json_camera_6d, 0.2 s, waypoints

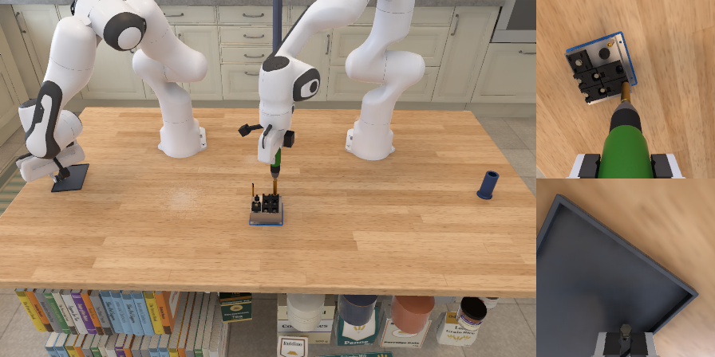R -717 -5 1443, 0 80 60, -72 42 -55, 6. L 20 -69 1232, 0 79 61, 32 -58 75, 35. Camera 894, 0 -79 -61
{"right": {"position": [-0.717, -0.005, 1.443], "rotation": [0.696, 0.429, -0.575, -0.718, 0.421, -0.555], "gripper": 0.006}, "left": {"position": [0.020, -0.069, 1.232], "rotation": [-0.946, -0.194, 0.260, 0.325, -0.577, 0.750], "gripper": 0.035}}

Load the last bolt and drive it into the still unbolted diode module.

{"right": {"position": [-0.716, -0.004, 1.444], "rotation": [0.697, 0.428, -0.575, -0.717, 0.423, -0.554], "gripper": 0.007}, "left": {"position": [0.020, -0.070, 1.232], "rotation": [-0.946, -0.195, 0.260, 0.325, -0.577, 0.749], "gripper": 0.000}}
